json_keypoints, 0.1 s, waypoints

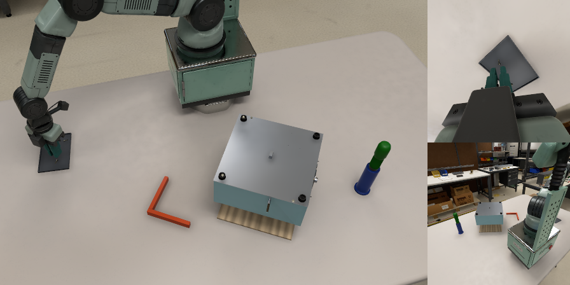R 158 -549 49, 0 0 -100, -61 -79 0, 9. Camera 1046 -285 1085, -60 17 -78, 27 96 0
{"arm": {"points": [158.3, -548.3, 169.0, 167.1, -537.0, 49.0, 149.2, -560.1, 49.1]}}

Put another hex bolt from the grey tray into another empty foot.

{"arm": {"points": [153.5, -546.4, 154.9, 161.9, -535.7, 34.9, 144.8, -557.7, 35.0]}}
